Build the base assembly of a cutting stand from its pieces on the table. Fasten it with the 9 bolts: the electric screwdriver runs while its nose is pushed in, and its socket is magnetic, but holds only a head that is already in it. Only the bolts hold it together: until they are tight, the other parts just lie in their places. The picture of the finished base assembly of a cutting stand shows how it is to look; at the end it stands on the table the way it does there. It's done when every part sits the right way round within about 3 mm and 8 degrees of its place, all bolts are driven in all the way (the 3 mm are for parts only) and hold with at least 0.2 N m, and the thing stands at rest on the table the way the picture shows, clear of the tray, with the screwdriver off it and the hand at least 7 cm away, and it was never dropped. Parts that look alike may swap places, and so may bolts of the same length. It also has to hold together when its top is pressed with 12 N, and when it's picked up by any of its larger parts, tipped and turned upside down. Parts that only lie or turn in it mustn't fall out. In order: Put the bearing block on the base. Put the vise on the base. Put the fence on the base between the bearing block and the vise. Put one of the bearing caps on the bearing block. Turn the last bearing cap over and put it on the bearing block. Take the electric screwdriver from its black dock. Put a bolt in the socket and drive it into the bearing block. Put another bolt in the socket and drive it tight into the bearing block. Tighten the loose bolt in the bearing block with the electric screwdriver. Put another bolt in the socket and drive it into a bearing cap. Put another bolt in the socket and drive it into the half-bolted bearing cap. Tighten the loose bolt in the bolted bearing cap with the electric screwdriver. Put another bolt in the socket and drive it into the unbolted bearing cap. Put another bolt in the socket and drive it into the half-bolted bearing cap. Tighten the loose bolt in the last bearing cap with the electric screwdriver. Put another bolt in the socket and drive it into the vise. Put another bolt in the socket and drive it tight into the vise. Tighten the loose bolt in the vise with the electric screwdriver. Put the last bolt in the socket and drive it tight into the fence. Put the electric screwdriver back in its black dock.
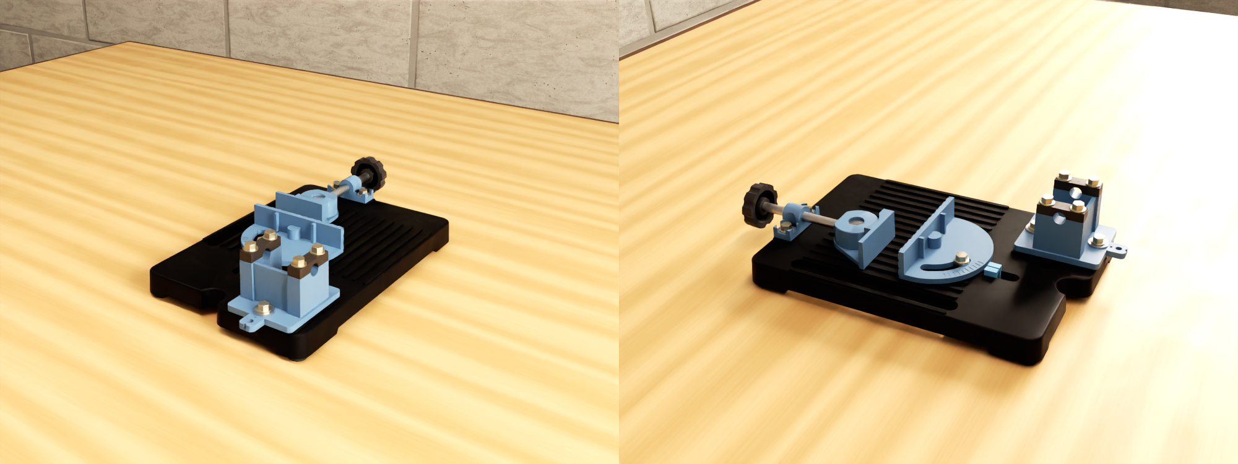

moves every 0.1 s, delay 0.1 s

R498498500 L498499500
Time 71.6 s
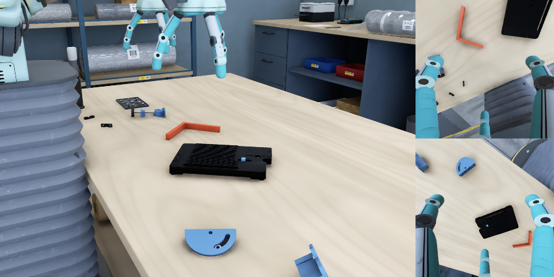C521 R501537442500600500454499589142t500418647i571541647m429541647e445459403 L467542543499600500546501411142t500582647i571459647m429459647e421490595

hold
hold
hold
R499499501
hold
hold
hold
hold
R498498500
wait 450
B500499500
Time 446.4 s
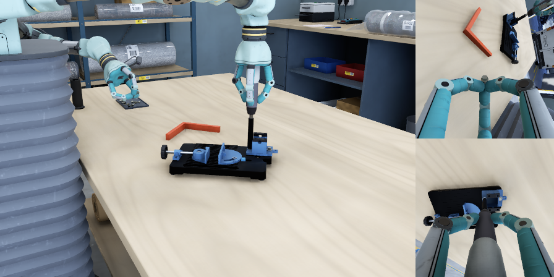C521 R533571507500600499573499432022t500481645i516511646m484509646e489497453 L444587577558558442543418462001t500508633i508495633m493496632e341549628

R498478499
R498475499
R498475499
R498473500
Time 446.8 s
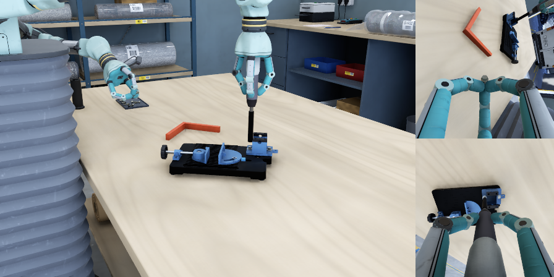C521 R532565506500600499573500432022t500481645i516510646m484509646e488494452 L443587577558558442543418462001t500508633i508495633m493496632e341548628

R495473502i469482477
R487477507502500501500
R477482512503500503500
R465485519504500504500
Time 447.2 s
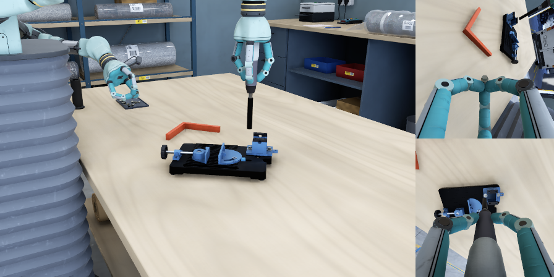C521 R530555508499600501573501432022t500481645i516511646m484509646e487488451 L443587577558558442543418462001t500508633i508495633m493496632e341548628

R457485525505500506500
R451484529506500506500
R449483530507500507500
R448482530507500507500i470481477
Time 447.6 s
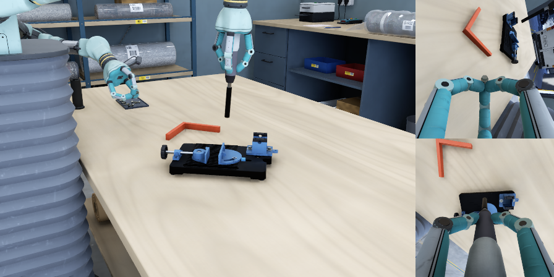C521 R517551516494600506573509432022t500481645i516511646m484509646e487486450 L443587577558557442543418462001t500508633i508495633m493496632e341548628

R448482530507500507500
R448483530507500507500
R447484530507500507500
R447484530508500507500
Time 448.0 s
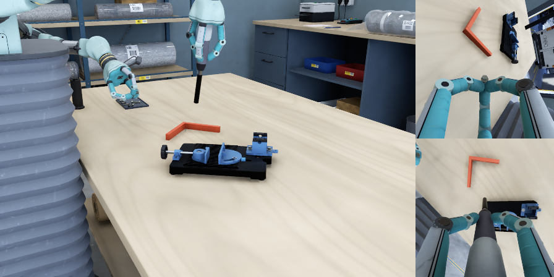C521 R498545528486598514572520433022t500481645i516511646m484509646e487485451 L443587577558557442543418462001t500508633i508495633m493496632e341548628

R447483530507500507500
R448483529507500507500
R449483528507500507500
R455485524507500506500
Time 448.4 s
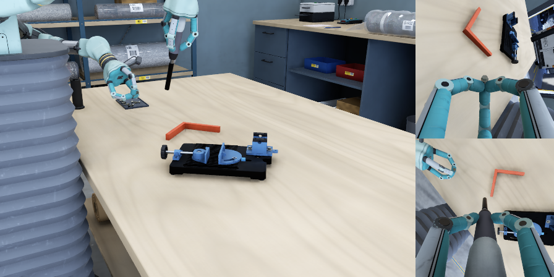C521 R479540540478595523569532435022t500481645i516511646m484509646e487486456 L443587577558557442543418462001t500508633i508495633m493496632e341548628

R463487520506500505500
R475491513
R485494507502500502500
hold
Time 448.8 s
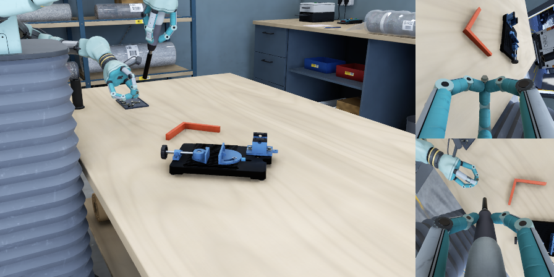C521 R465536548472592529567540438022t500481645i516511646m484509646e487487461 L443587577558557442543418462001t500508633i508495633m493496632e341548628

R497497499
hold
hold
hold
hold
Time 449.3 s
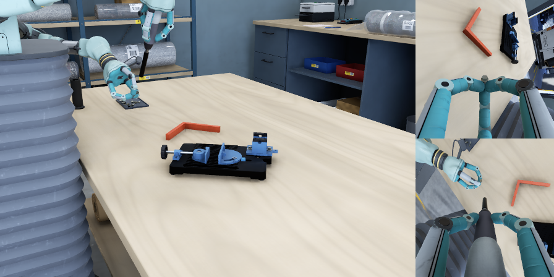C521 R463535549471591530567541438022t500481645i516511646m484509646e487488461 L443587577558557442543418462001t500508633i508495633m493496632e341548628

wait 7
Ri470480477
hold
hold
hold
hold
hold
hold
R499499499 L500498498501501499500
R498500501501498500500 L500498498503503497500
R496503507501496499500 L500498498508508493500
R492506515503493498500 L499498499515515486500
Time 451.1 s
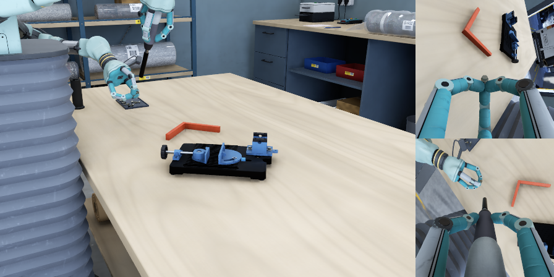C521 R463535550471591530568542439022t500481645i516511646m484509646e487488462 L444587577558557442540418459001t500508633i508495633m493496632e341548628

R489511522504490497500 L499498500524523479500
R487514527504488496500 L498499499531530472500
R487513525504488496500 L499498499534532470500
R489510519503491497500 L499498498532531471500
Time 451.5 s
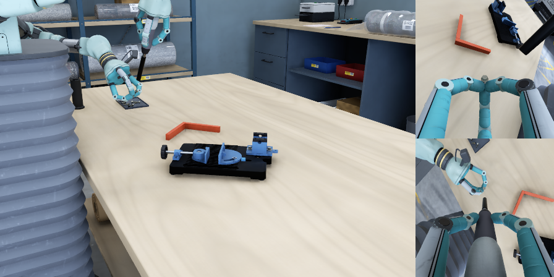C521 R459540558470591530576541450022t500481645i516511646m484509646e486490469 L443587577557559443502430429001t500508633i508495633m493496632e342547629

R492507511502494498500m530483479 L499498498525525477500
R495507506 L499498498517517485500
R497506502501499500500 L500498498509509492500
R497505501
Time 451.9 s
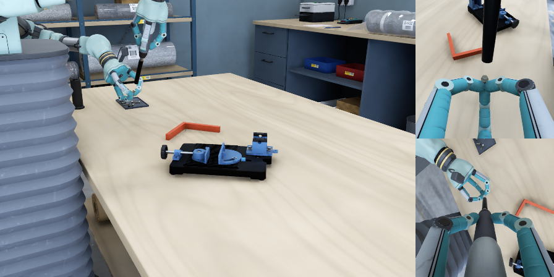C521 R457544563470591529581541457022t500481645i516511646m484509646e485493476 L443587577556561444463458417001t500508633i508495633m493496632e343545630

R498503500
R498502500
R498501499
R498501499
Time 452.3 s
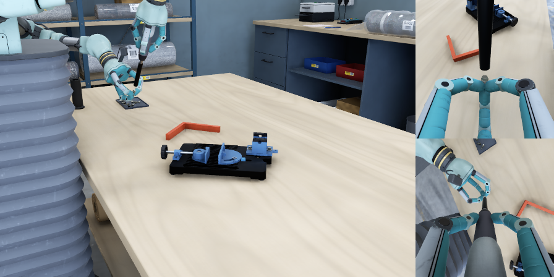C521 R456546564470591530580541457022t500481645i516511646m484509646e485494476 L443587577556561444462459417001t500508633i508495633m493496632e343545630

R498501499
hold
hold
hold
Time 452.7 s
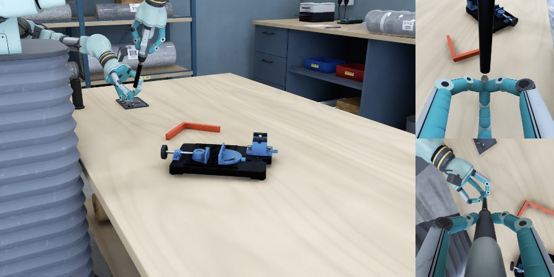C521 R456547564470591530580541457022t500481645i516511646m484509646e485495477 L443587577556561444462459417001t500508633i508495633m493496632e343545630

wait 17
R499498498500501500500
R499500499
R498502500500502500500
R498503500
R498503500 L499498499
